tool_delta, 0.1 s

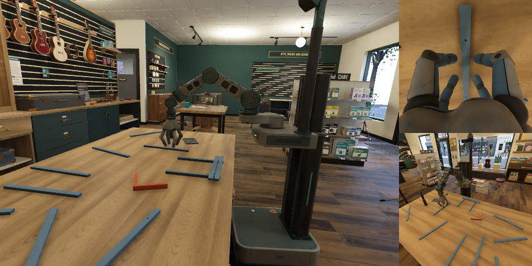R -169 357 1305, 1 100 0, -87 1 -49, 56, tips 0 -37 157, 37 0 158, 0 37 157, -38 0 158. Base. Camera 398, 1 21 98, 100 -4 0

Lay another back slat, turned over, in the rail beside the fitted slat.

R497503512499500500501t500500500i500500500m500500500r500500500
